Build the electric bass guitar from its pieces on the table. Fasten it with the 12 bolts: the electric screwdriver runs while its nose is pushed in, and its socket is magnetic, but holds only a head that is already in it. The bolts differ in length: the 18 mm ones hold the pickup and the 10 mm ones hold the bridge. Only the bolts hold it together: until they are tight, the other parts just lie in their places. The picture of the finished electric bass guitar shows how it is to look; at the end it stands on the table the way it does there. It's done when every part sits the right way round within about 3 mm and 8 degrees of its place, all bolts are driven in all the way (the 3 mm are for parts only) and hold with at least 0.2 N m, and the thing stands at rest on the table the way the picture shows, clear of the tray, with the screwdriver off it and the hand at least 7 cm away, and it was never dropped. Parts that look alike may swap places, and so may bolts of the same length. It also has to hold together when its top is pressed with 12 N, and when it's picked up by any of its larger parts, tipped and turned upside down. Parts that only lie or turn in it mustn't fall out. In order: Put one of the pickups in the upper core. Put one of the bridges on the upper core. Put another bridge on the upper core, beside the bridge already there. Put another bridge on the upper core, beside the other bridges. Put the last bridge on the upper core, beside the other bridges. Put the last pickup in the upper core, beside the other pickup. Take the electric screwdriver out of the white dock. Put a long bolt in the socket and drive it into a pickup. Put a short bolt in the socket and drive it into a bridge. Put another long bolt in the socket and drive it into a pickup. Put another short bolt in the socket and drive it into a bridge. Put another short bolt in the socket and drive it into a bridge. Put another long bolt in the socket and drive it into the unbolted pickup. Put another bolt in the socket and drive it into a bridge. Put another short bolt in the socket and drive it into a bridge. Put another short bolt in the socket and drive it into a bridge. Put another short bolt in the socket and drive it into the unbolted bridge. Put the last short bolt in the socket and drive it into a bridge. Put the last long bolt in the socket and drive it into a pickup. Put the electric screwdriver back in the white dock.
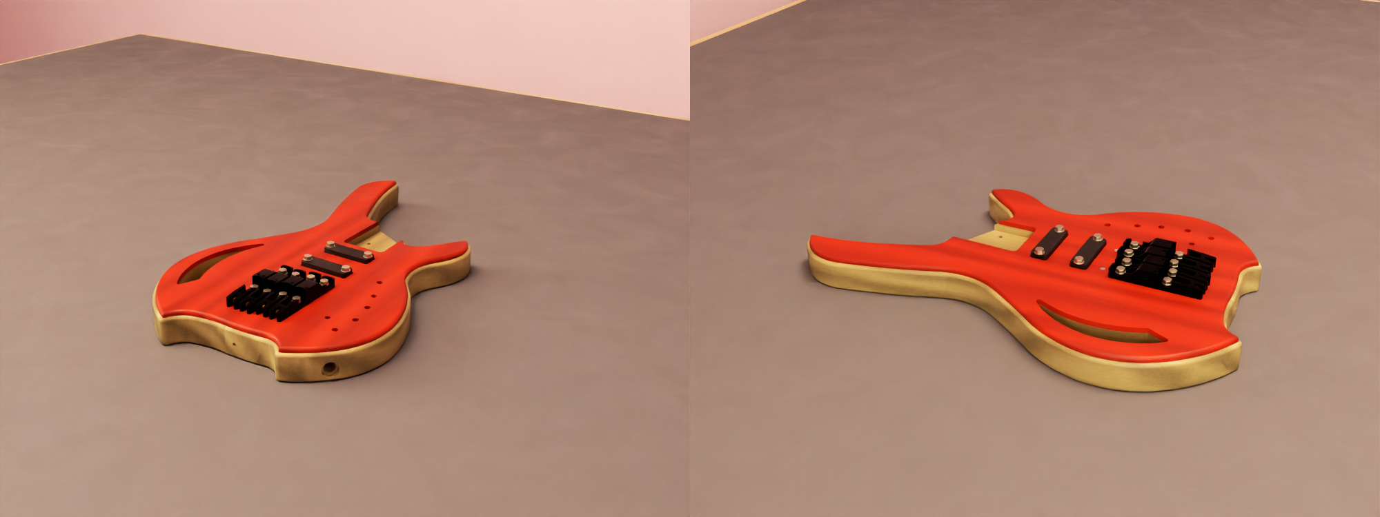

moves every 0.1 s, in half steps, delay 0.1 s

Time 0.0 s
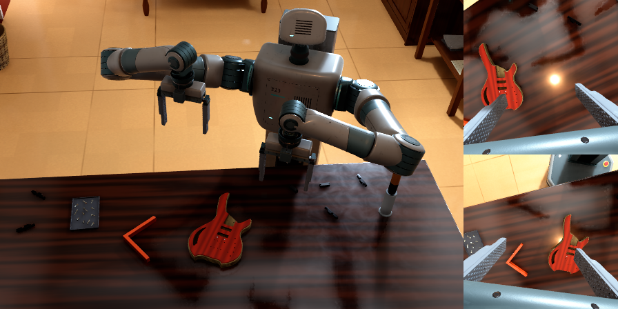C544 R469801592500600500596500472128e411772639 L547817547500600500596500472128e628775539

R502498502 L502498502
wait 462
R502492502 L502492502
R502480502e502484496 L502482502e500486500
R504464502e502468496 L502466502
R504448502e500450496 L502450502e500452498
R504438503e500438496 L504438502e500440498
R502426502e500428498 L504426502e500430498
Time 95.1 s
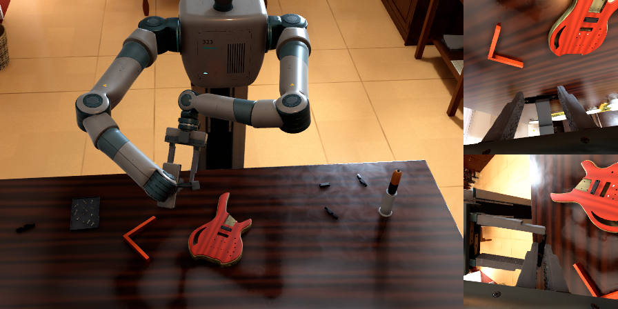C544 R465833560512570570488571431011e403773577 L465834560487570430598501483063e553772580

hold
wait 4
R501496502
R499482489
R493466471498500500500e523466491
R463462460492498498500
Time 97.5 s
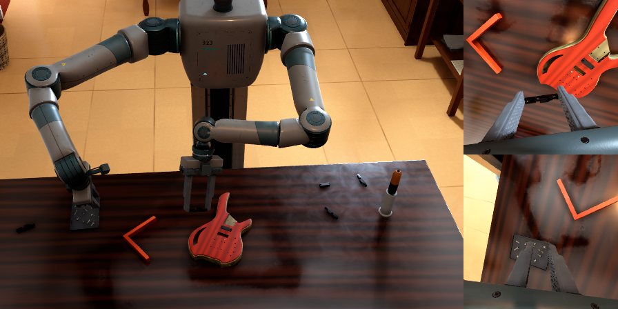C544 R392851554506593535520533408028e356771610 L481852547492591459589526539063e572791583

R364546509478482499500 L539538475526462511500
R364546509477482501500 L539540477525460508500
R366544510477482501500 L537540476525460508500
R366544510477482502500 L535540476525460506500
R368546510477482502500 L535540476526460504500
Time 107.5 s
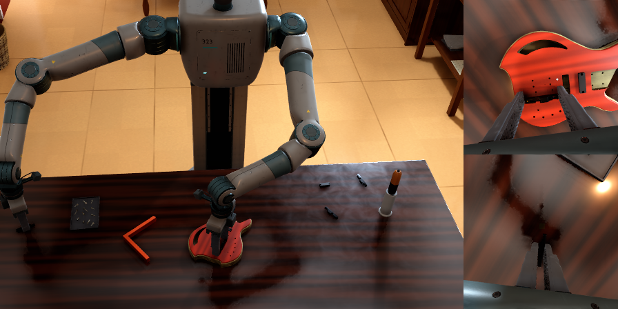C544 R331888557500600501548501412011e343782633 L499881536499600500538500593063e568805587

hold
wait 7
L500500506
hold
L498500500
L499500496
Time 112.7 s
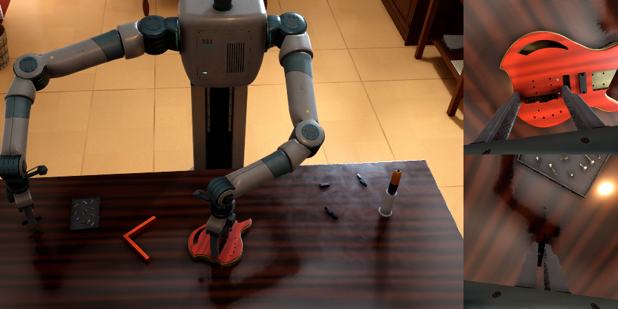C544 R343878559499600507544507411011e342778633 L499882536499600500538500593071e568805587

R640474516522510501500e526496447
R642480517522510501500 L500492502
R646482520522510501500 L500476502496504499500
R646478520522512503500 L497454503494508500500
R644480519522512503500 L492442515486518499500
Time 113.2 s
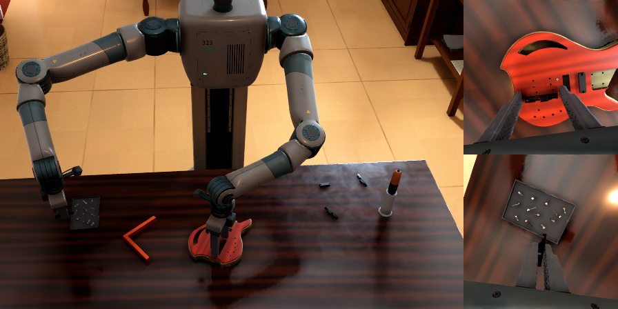C544 R372873562498597523537522410011e347778623 L498879536499600499540502592071e569804586

R642480519521510505500 L487440528480528497506
R642482517521510505500 L483448543475534494500
R644482517521510505500e566508417 L482454549473538493500
R642482517519510505500 L479462559473538491500
R638482518519510505500 L479464561474538489500
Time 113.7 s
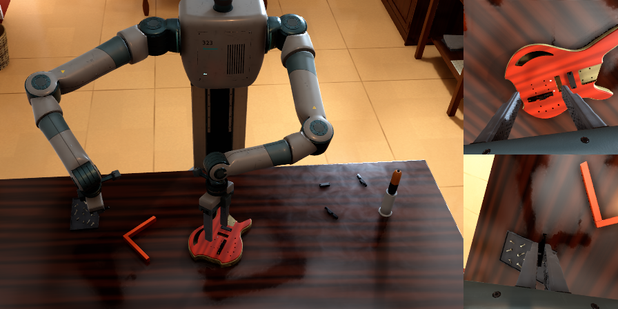C544 R402870565496593537529537412011e359779607 L495869543501598481560515579077e575799585

R638480518521510505500 L478466563474538487500
R638482516521510505500 L478470565475538485500
R641482514521510505500 L476472564475538485500
R641484514519510507500e603514427 L476472564473536483500
R641484514519510507500 L473472566474536481500e462482495
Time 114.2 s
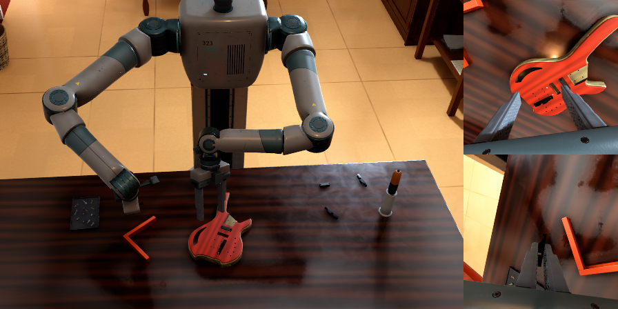C544 R431867568496586551521551416011e377782591 L490863556503592462581521556077e573795584

R640482516519510507500 L473470566474534479500
R640482518521510507500 L473472567474534479500
R640480518521508507500 L473472566475534477500e431460487
R640478518520508509500 L473474566473534475500e414432483
R640478516518508509500 L471476565474532473500e394410486
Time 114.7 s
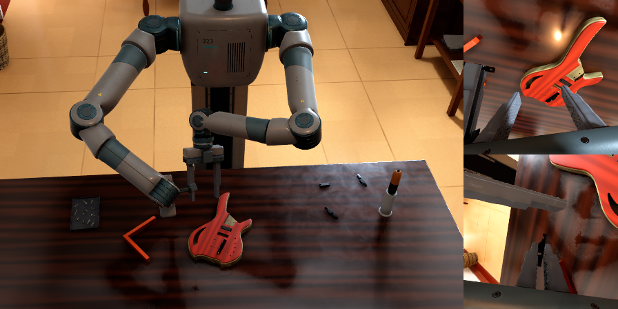C544 R460863571494577564512564424011e400786579 L484857570504582444594515530077e560788581

R626480515517508508500 L470484563476530473500e380410495
R605484510513506505500 L470494552478526474500e379424505
R584488502 L462514536486526482500
L484524498489516485500
L498522485494508492500
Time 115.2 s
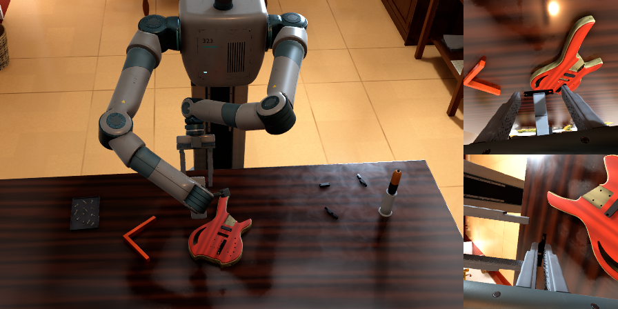C544 R479860573494571570507571430011e419788574 L479857578506571430599501511077e539775582

L501514488
hold
hold
hold
hold
hold
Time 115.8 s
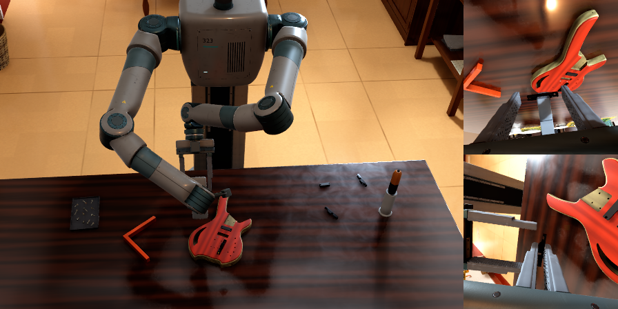C544 R479860573494571570507571430011e418788574 L479859576506571429600500509077e538775582

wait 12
L502500500
L505506495500502500500
L506510491
L507512489
L504510491
L503506495
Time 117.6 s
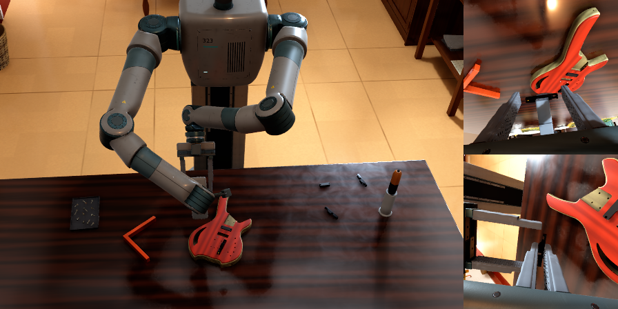C544 R479860573494571570507571430011e418788574 L479861574506571429600500508077e540776582

L503502497
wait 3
L501498502500500500460
L501498502500500500460
L501498502500500500460
hold
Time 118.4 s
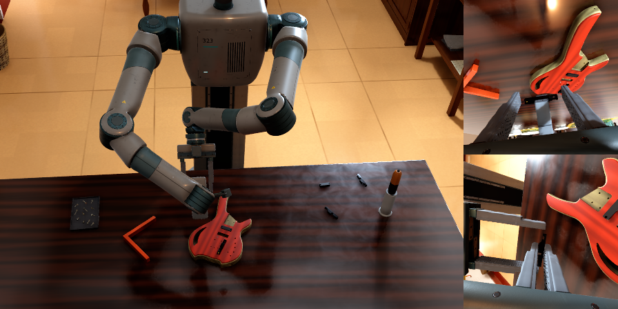C544 R479860573494571570507571430011e418788574 L480862573506571430600500508077e540776582

hold
L501498502500500500460
L502498500500500500490
L502498500500500500490
L502498500500500500490
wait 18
R501498502500500500521
hold
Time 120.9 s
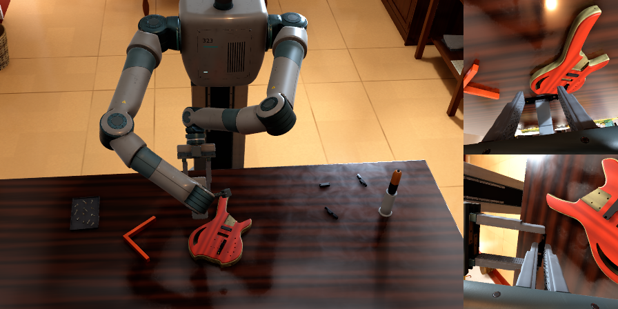C544 R479860572494571570507571430011e418788574 L479862573506571430600500508062e540776582

L501498502
R501498502
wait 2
R502496500
R503482486
R502466467498500500500
R488456448488504497500
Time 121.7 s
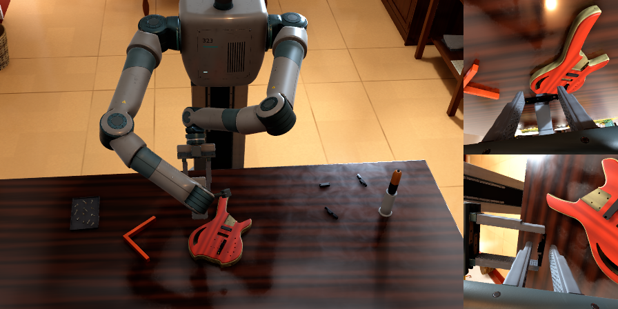C544 R479859571494571570507571430032e419787574 L479862573506571430600500508062e540776582

R466458436477508492500 L504498501501500502500
R440470436466510487500 L506500493504496507500
R420482439463512485500 L511502482511488513500
R407492444461512484500 L516506469516480518500
R404498447461512484500 L521508458523474524500
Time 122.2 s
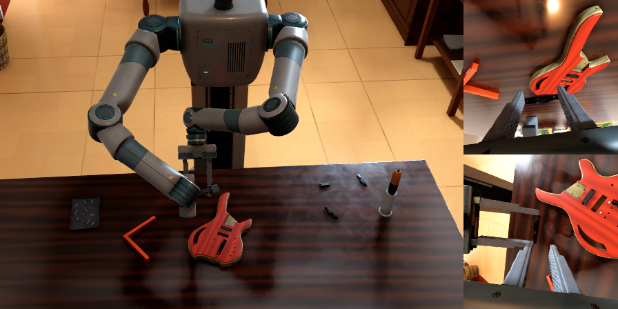C544 R469853558504583556507556417032e403779577 L480862571505574433599504512062e546776581

R403500449461512484500 L524508452524470527500
R403500451459512484500 L524508452526468527500
R401500453458514485500 L524510452527468525500
R400500454460514486500e389490571 L522510452527466525500
R400500454462512486500 L522510452525464523500
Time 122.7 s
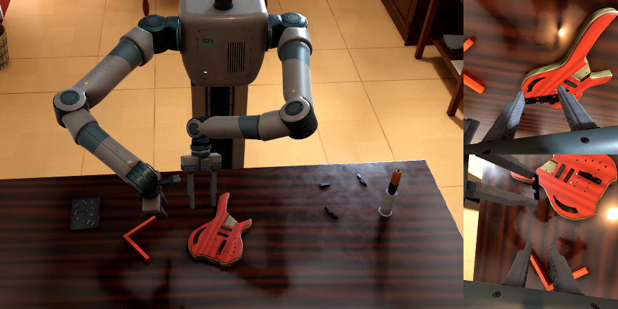C544 R449853547518594529504529404032e377776591 L485864561504586449592517536062e562779580

R404500455465510485500 L524510452525464523500
R419498461468510488500 L524508452526464521500
R437500470474508489500 L524510454526462519500
R463500483483506494500 L524512454527462517500
L522512452527462515500
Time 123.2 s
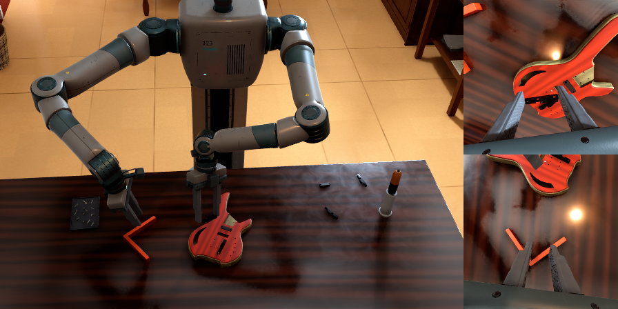C544 R431854539528596505498506400032e361776604 L489867551502594467576520562062e570784581

L522514452528462513500
L522514454528460511500
R501498502 L523518458526460511500
L521522464527460509500
L517528471523464506500
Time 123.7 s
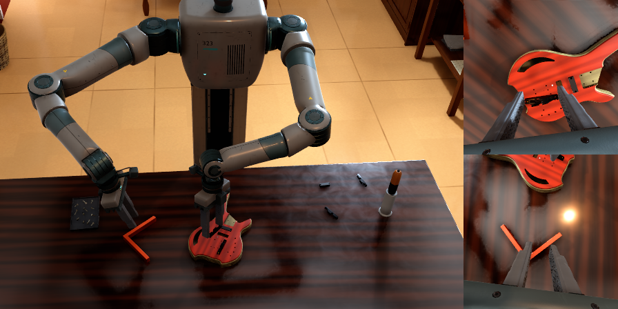C544 R430854538529596503497504400032e361777605 L493870541500599488553510584062e570789582

L513530481520470503500
L507530489512480501500
L503526497506490501500
L502518499
L502512500
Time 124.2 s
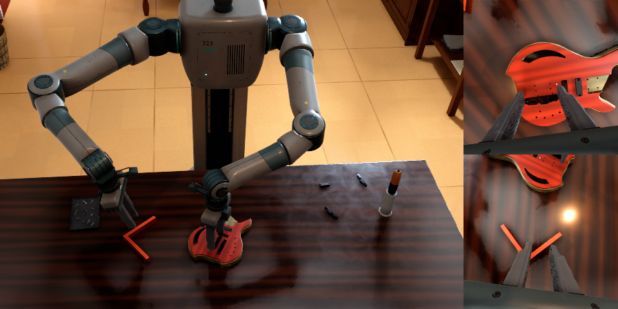C544 R429854538529596503497504400032e361777605 L495877537499600500538500593062e566793583

L501506502
L501504502
hold
hold
hold
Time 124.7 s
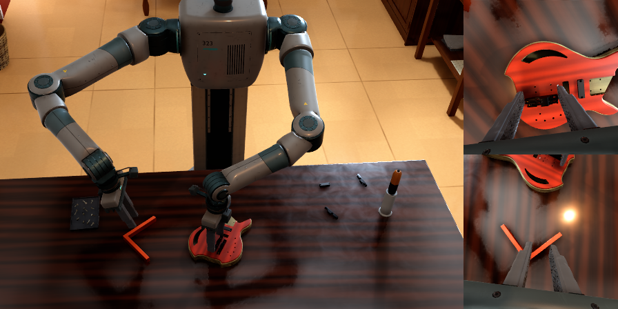C544 R430854538529596503497504400032e361777605 L495878537499600500538501593062e566794583

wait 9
L501500502
L504502501
L504508501
L504510501
L503512503
L501510502
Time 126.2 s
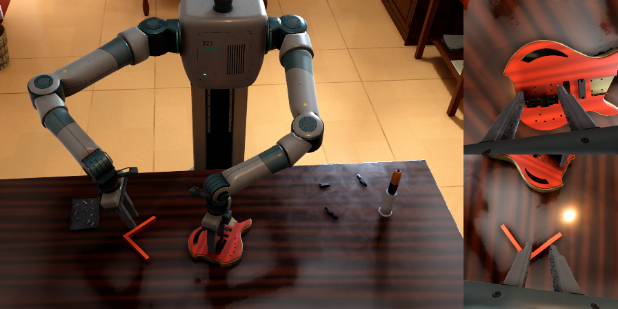C544 R430854538529596503497504400032e361777605 L495880537499600500538501593062e566795583

L501508502
hold
L501502502
hold
L501500502
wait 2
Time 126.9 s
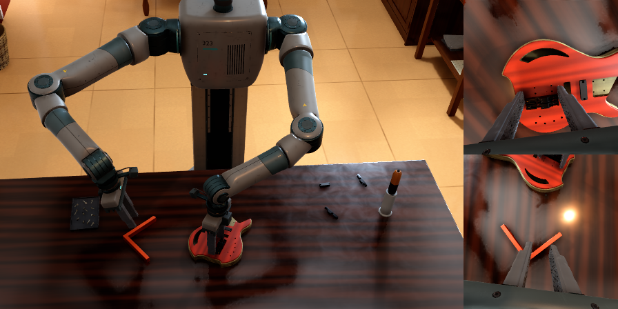C544 R430854538529596503497504400032e361777605 L495882537499600500538500593062e566796583

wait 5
L503500503
L508500502
L507500504
L501500504
L501500502
L505500497
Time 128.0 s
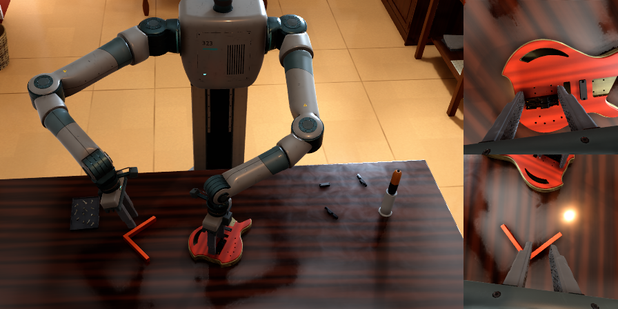C544 R430854538529596503497504400032e361777605 L495882537499600500538501593062e566796583

L506500500
L504498507
L503498505
L500500498
L502500499
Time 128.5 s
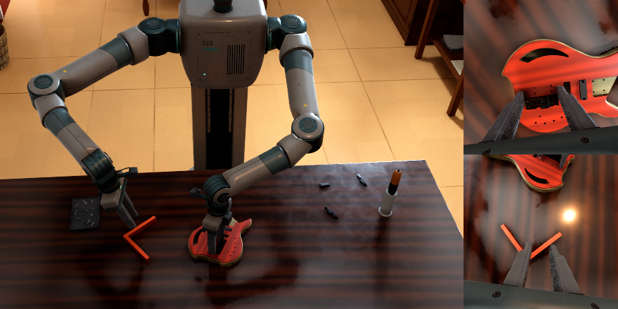C544 R430854538529596503497504400032e361777605 L495882537499600500538501593062e566796583

L505498505
L503498505
L500498500
hold
L506498501
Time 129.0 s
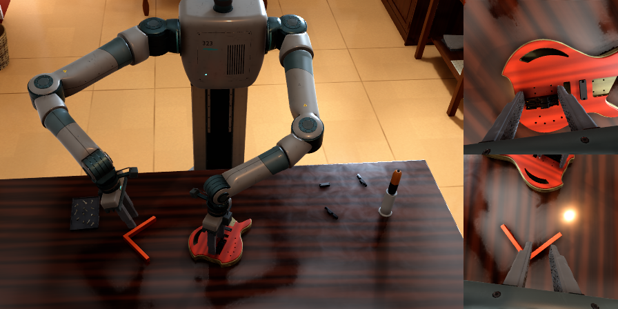C544 R430854538529596503497504400032e361777605 L495882537499600500538500593062e566796583

L508498502
L505498503
L503498503
hold
L501498502
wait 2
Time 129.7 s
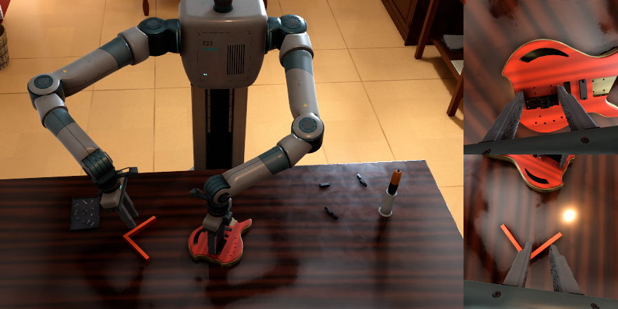C544 R430854538529596503497504400032e361777605 L496882537499600500538501593062e566796583

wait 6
L503498503
L504498507
hold
L502498499
L501500496
L503500503
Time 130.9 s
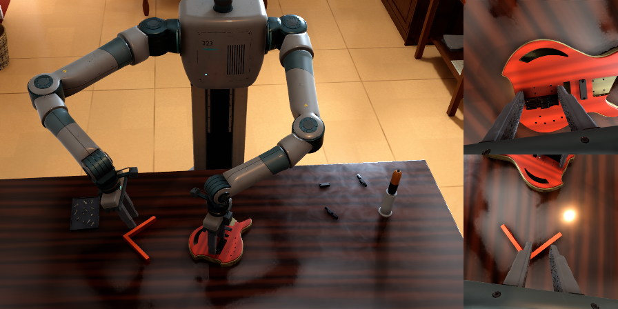C544 R430854538529596503497504400032e361777605 L496882537499600500538500593062e566796583

hold
L502500500
L502500499
L503500503
hold
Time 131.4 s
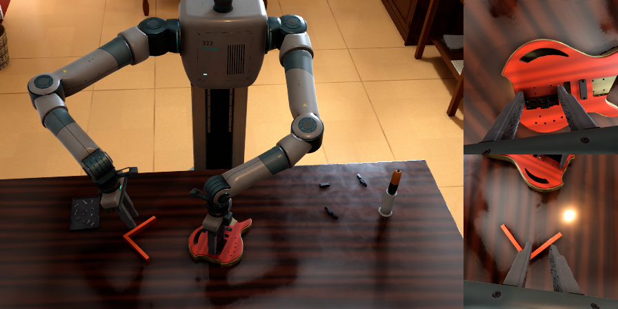C544 R430854538529596503497504400032e361777605 L496882537499600500538500593062e566796583

L502500499
L503500497
L504500501
L505500503
L502500499
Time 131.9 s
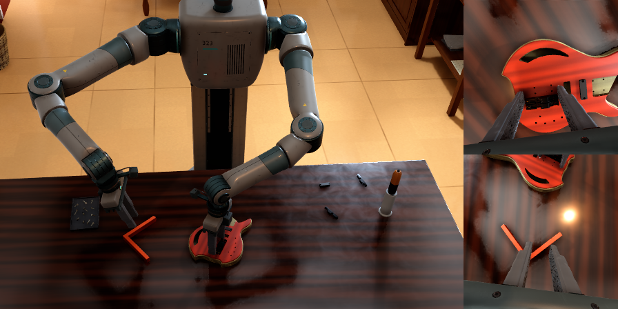C544 R429854538529596503497504400032e361777605 L496882537499600500538500593062e566796583

L501500494
L500500498
L502500500
hold
hold
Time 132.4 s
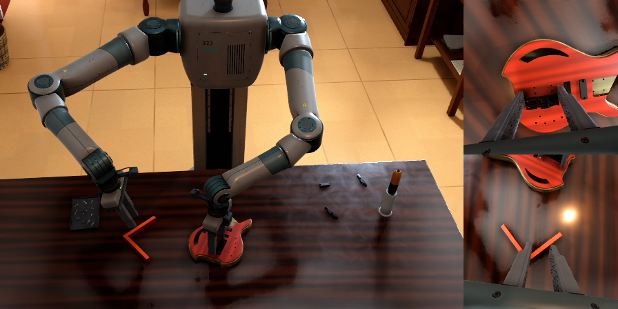C544 R430854538529596503497504400032e361777605 L496882537499600500538500593062e566796583

hold
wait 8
L503500505
L504500507
L503500505
L500500498
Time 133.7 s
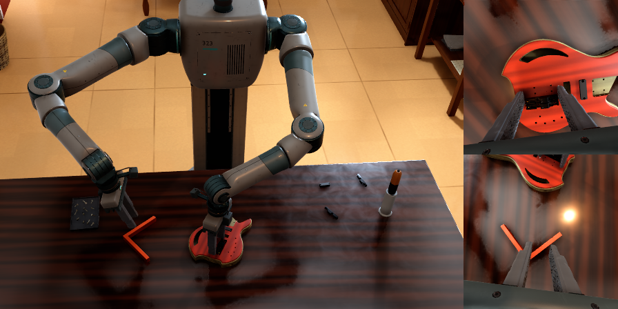C544 R430854538529596503497504400032e361777605 L496882537499600499538501593062e567796583

L504500501
L507498504
L505498505
L499500504
L500500500
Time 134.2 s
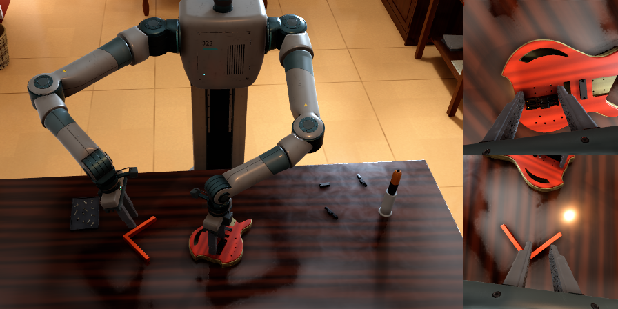C544 R430854538529596503497504400032e361777605 L496882537499600499538501593062e567796583

L504498499
L503498503
L500498506
L500498502
L501498496
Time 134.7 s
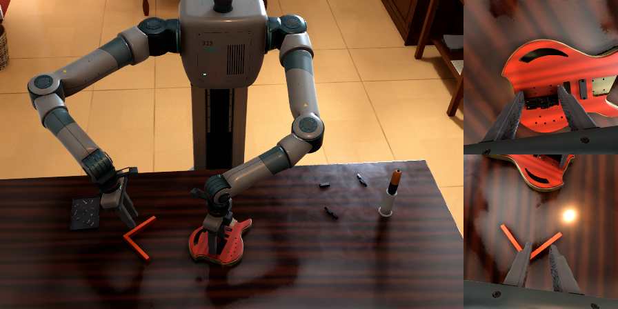C544 R430854538529596503497504400032e361777605 L496882537499600499538501593062e567796583

L502498500
L504498507
L502498507
L501500502
L500500500
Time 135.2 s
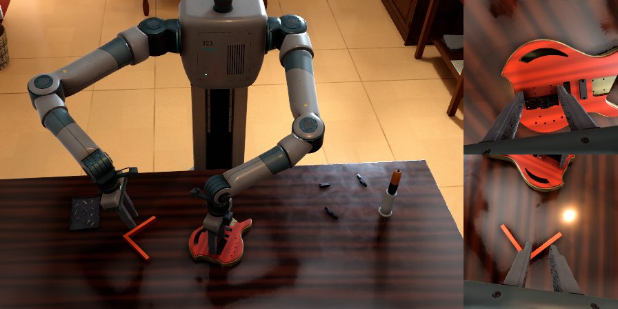C544 R430854538529596503497504400032e361777605 L496882537499600499538501593062e567796583

hold
hold
hold
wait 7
L501498502498500501500
L501496502
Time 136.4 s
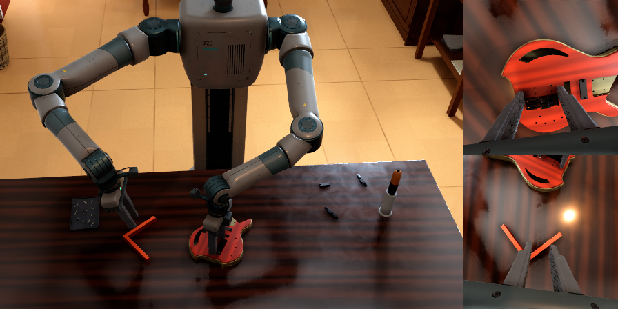C544 R430854538529596503497504400032e361777605 L496882537499600500538500593062e566796583

L501496502496498501500
L501496502498498501500
hold
L503498503
L503500503
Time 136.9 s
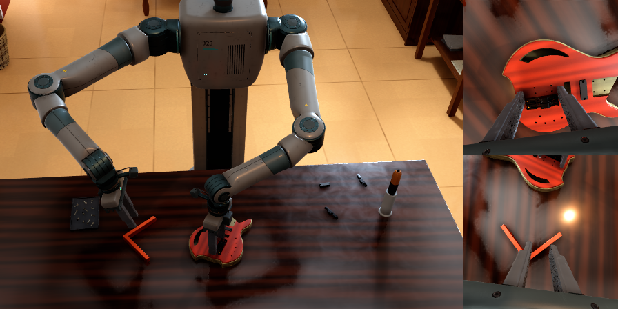C544 R430854538529596503497504400032e361777605 L496881537499600498537502593062e567796583

L503502503
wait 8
L506500501
L508500502
L503500503
L499500504
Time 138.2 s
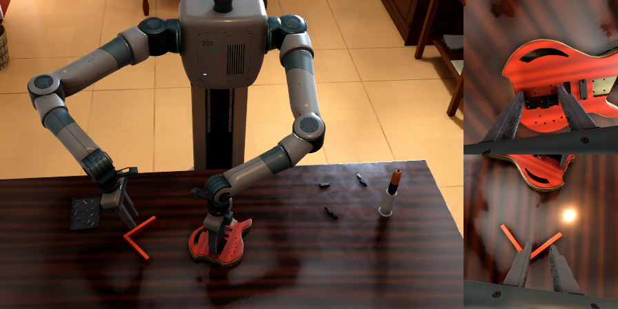C544 R429854538529596503497504400032e361777605 L496881537498600499537502593062e568796583

L502500500
L505500497
L506500501
L503500505
L502500500
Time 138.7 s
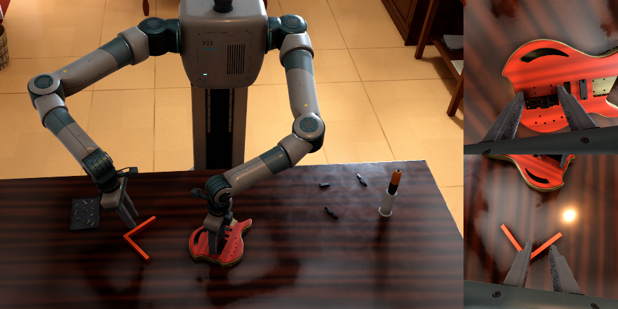C544 R430854538529596503497504400032e361777605 L496881537498600499537502593062e568796583

L501500496
L504500501
L505500505
L501500502
L499500498
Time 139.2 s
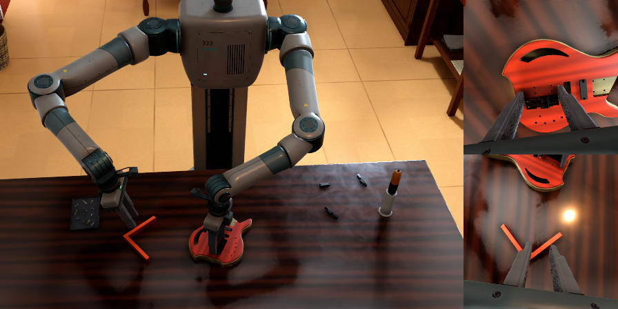C544 R430854538529596503497504400032e361777605 L496881537498600498537502593062e568796583

L502500499
L508500502
L506500501
L504502501
L502502500
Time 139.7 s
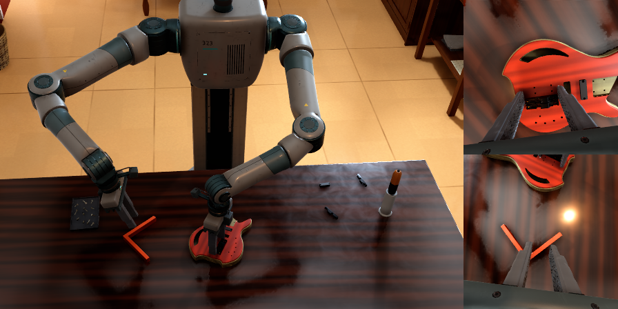C544 R429854538529596503497504400032e361777605 L496881537498600499537502593062e568796583

hold
hold
hold
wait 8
L503500505
hold
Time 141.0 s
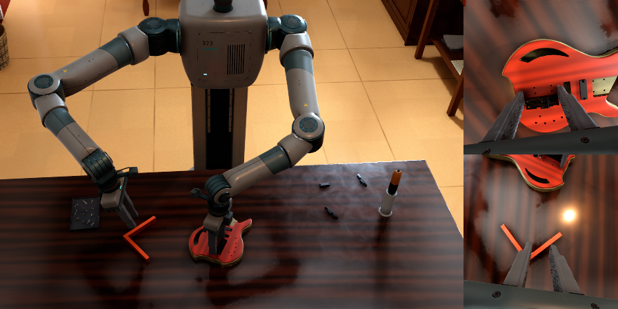C544 R430854538529596503497504400032e361777605 L496881537499600499537502593062e567796583

L500500500
L500502498
L503502503
L505502505
L502500500
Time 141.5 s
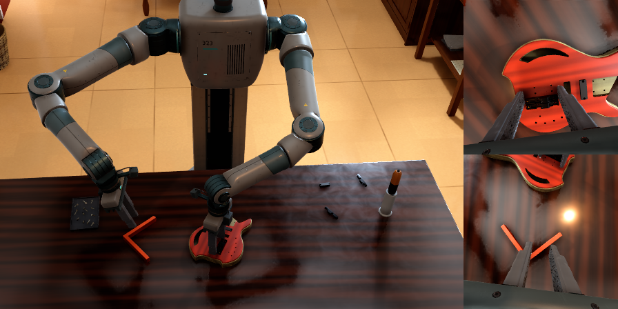C544 R430854538529596503497504400032e361777605 L496881537499600498537502593062e567796583

L500502498
L503500503
L505500505
L502500500
L502500499
